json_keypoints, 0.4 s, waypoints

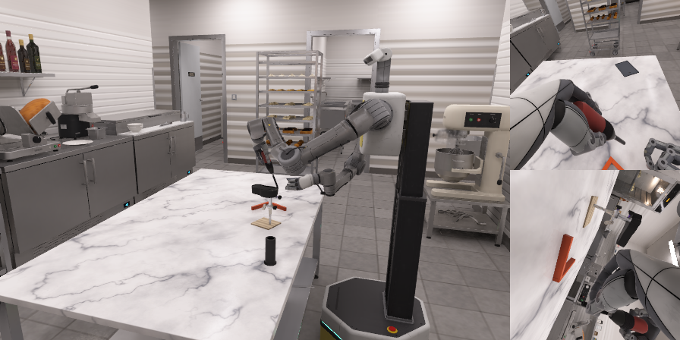R 500 -20 865, 93 -26 -25, 28 96 6, 0, tips 19 46 122, 20 57 123, 7 48 69, -11 46 61. L 606 -22 1001, -37 -8 -93, -49 87 12, 28, tips 15 -29 134, 26 -73 135, 8 -74 135, -11 -68 131. Base. Camera 136 1793 1424, 28 -93 -24, -96 -29 0
{"right": {"points": [387.6, 11.3, 895.0, 496.8, -29.1, 864.1, 502.4, -10.0, 865.2], "thumb": [18.9, 45.7, 122.0], "index": [20.0, 56.9, 122.6], "middle": [7.1, 48.0, 69.0], "ring": [-11.1, 46.1, 61.0]}, "left": {"points": [650.4, -12.6, 1111.8, 594.3, -0.9, 1003.7, 617.9, -42.8, 997.7], "thumb": [15.0, -28.9, 133.7], "index": [25.6, -72.9, 135.3], "middle": [8.0, -74.4, 134.7], "ring": [-10.9, -68.1, 130.8]}, "base": [0.0, 0.0, 0.000]}

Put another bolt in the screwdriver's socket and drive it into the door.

{"right": {"points": [387.5, 11.3, 895.1, 496.6, -29.1, 864.2, 502.2, -10.0, 865.4], "thumb": [18.8, 48.9, 120.5], "index": [20.6, 53.4, 121.4], "middle": [7.1, 48.0, 69.1], "ring": [-11.1, 45.9, 61.2]}, "left": {"points": [647.7, -12.9, 1129.0, 595.9, -7.9, 1019.7, 612.0, -36.5, 1015.7], "thumb": [13.0, -70.9, 114.7], "index": [22.2, -47.0, 125.2], "middle": [7.2, -58.2, 128.5]}}
